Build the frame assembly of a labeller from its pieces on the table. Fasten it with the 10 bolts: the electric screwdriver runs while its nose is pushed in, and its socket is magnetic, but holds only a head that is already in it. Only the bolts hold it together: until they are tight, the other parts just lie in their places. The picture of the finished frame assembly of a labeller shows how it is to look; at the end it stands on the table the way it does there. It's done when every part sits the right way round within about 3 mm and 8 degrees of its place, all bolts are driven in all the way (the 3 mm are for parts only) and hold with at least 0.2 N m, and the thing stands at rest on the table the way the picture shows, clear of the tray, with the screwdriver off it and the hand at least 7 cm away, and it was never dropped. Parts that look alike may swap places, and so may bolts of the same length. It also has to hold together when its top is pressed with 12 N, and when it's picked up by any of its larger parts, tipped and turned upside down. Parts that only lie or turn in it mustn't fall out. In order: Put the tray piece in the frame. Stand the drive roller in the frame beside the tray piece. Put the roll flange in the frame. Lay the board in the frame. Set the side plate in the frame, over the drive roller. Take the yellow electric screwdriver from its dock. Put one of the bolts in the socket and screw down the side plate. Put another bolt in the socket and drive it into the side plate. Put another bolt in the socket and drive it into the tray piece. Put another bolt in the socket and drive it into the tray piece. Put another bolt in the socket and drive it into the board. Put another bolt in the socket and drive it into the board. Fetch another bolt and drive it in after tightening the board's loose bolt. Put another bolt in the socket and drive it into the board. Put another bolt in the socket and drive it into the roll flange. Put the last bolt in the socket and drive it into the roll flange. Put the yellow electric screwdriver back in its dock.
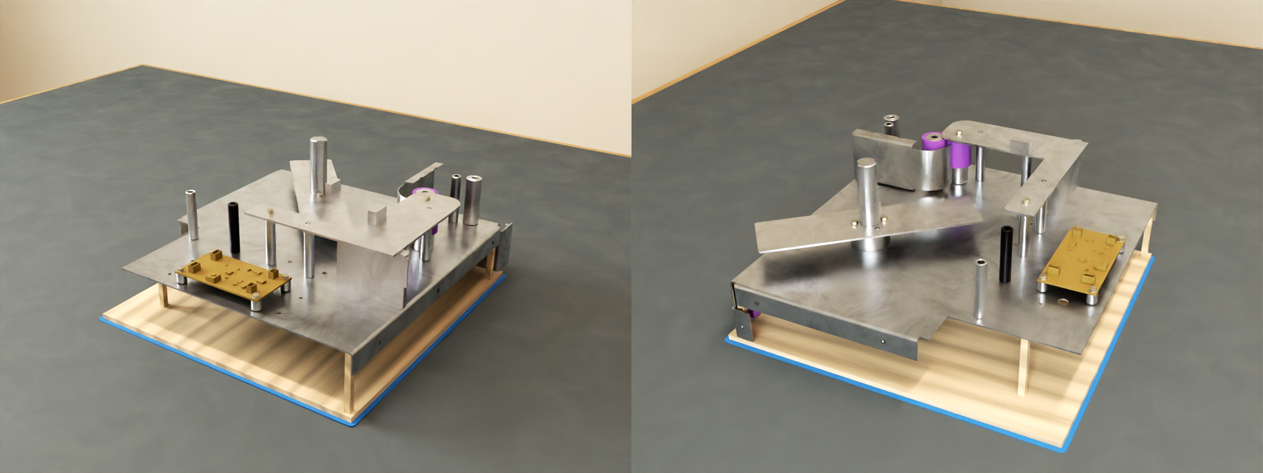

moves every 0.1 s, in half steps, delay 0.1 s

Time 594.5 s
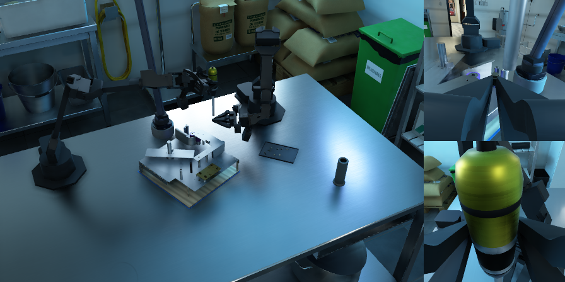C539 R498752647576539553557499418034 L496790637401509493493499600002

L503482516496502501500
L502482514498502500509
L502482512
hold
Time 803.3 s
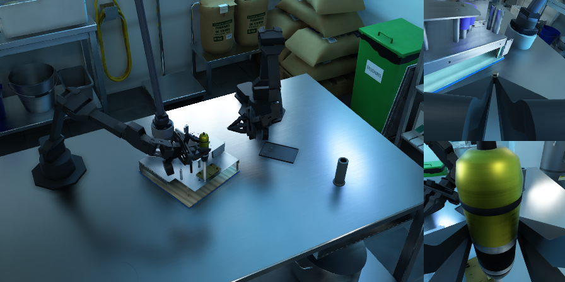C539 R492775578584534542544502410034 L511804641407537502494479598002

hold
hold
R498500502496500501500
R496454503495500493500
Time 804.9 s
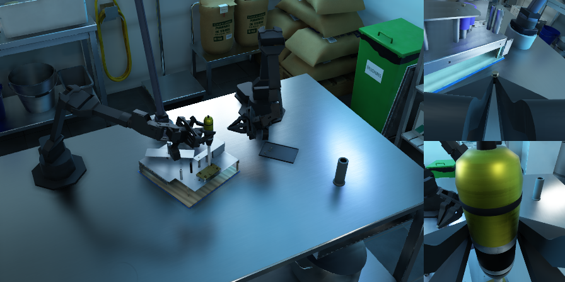C539 R496767594579536550554500416034 L511804641407537502494479598002

R508490535503496495500
R507490515
R503490506
hold
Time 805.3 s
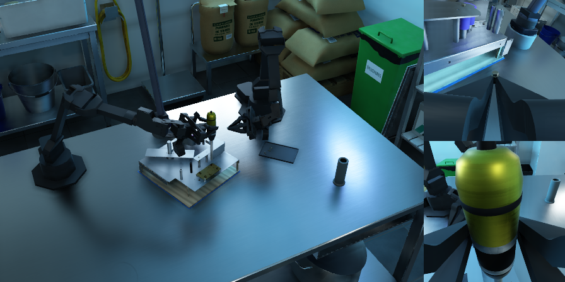C539 R498769600577536553557501418034 L511804641407537502494479598002

hold
hold
R500478502
hold
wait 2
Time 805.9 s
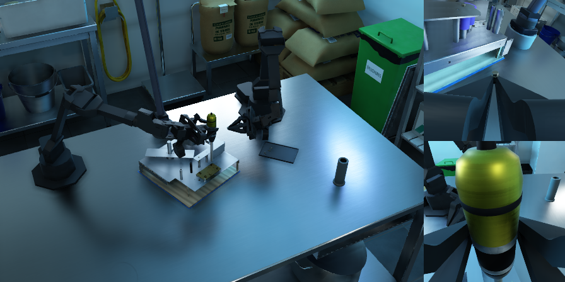C539 R498770600577536553556501417034 L511804641407537502494479598002

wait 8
R502476502501500494500
hold
hold
hold
R500472502
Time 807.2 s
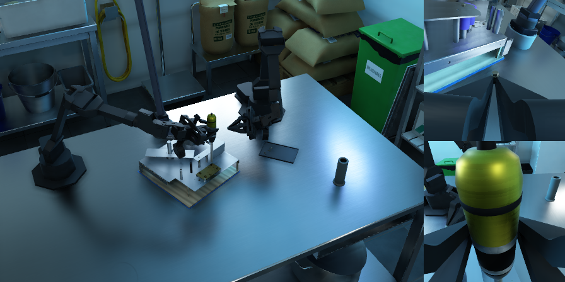C539 R498771600577536553556501417034 L511804641407537502494479598002

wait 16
R498460502501500492500
R493442505500500488500
R489434506500500486500
R489436508
R491444508
R497460507500500490500
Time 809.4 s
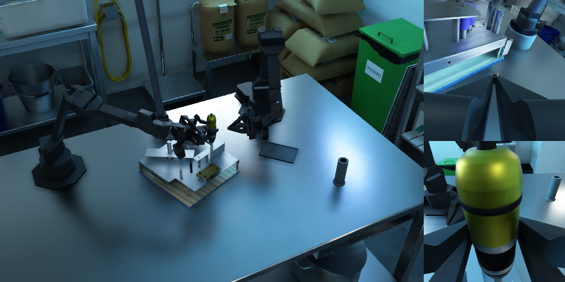C539 R497771600577536553557501418034 L511804641407537502494479598002

R499472506501500492500
R501480508501500494500
R501486508501500496500
R503488508
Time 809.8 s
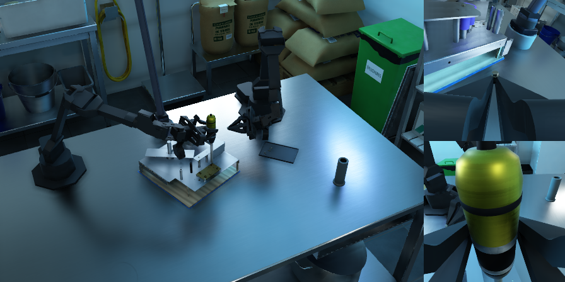C539 R497772600577535553557500418034 L511804641407537502494479598002

R503490506
R503490504
R505484503
R507478503501502494500
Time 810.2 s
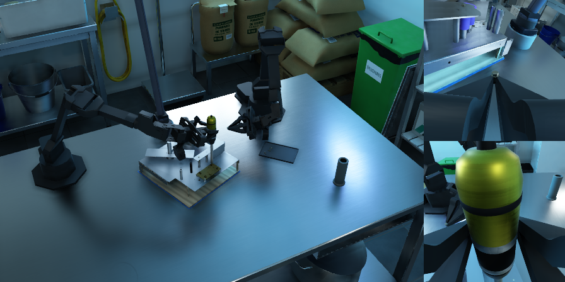C539 R497773601577535553557500418034 L511804641407537502494479598002

R509476503
hold
R505472503499500494500
R500466502
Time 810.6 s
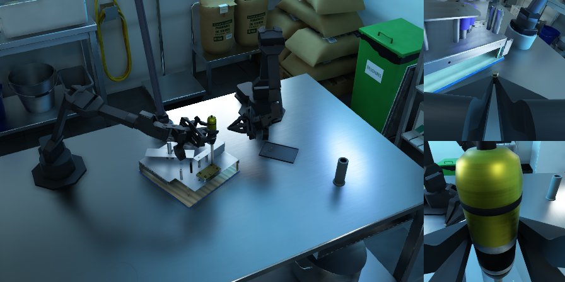C539 R498773601577535553556501417034 L511804641407537502494479598002

R498464502499500492500
hold
hold
hold
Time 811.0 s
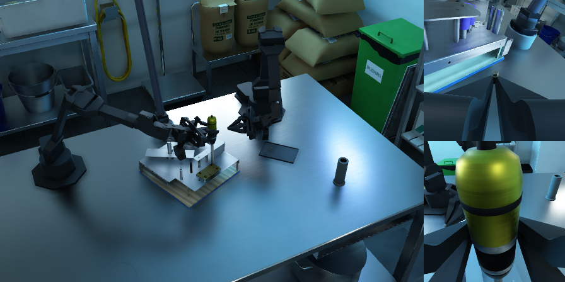C539 R498773601577535553556500417034 L511804641407536502494479598002

R498464502499500492500
hold
hold
hold
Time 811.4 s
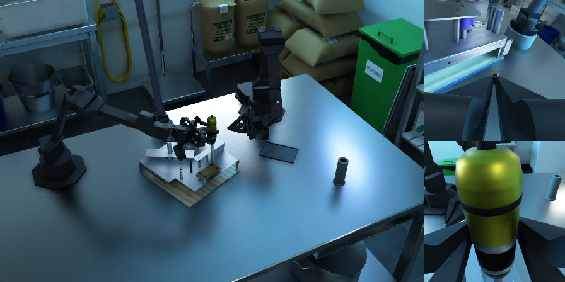C539 R498773601577535553556500417034 L511804641407536502494479598002

hold
hold
hold
R496462503
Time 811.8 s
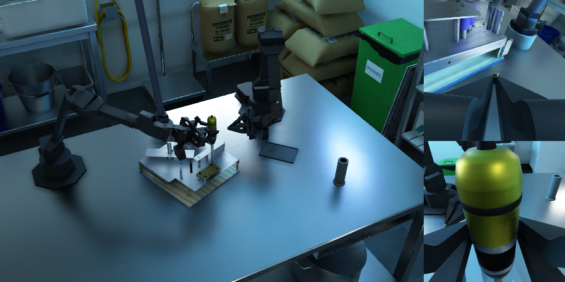C539 R498773601577535553556500417034 L511804641407536502494479598002

hold
R496470503
R498482502499500496500
R498498500500500498500
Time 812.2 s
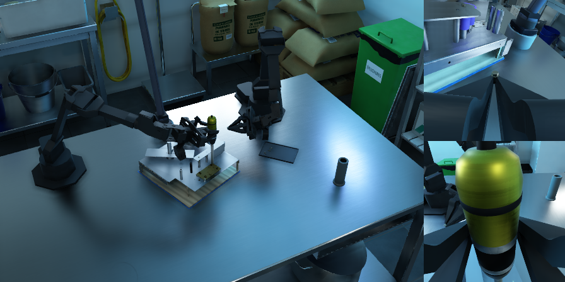C539 R498773601577535553557500418034 L511804641407536502494479598002

R500514500500500502500
R500522500
R502524498501500504500
hold
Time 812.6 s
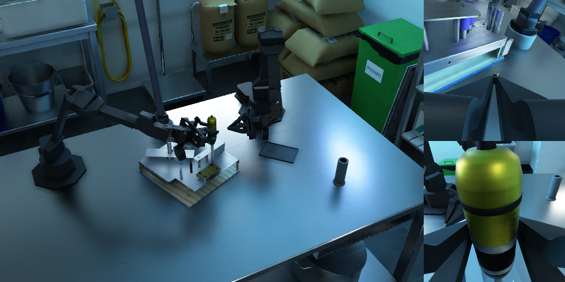C539 R498774601577534553557500418034 L511804641407536502494479598002

hold
R501520504
hold
hold
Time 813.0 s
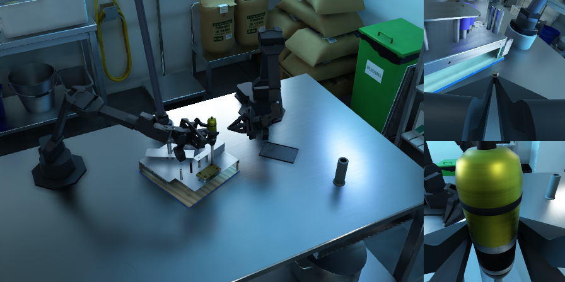C539 R498774600577534553556502417034 L511804641407536502494479598002

hold
hold
hold
hold
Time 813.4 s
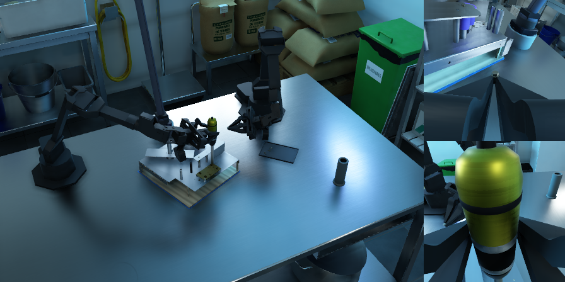C539 R498775601577534553556502417034 L511804641407536502494479598002

R498516502
hold
hold
hold
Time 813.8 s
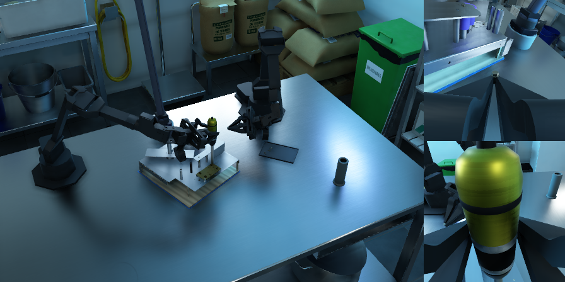C539 R498775601577534553556502417034 L511804641407536502494479598002

hold
hold
hold
hold
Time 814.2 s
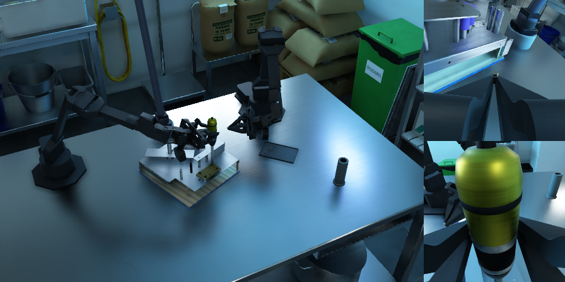C539 R498775601577534553556502417034 L511804641407536502494479598002

hold
hold
R498516500
hold
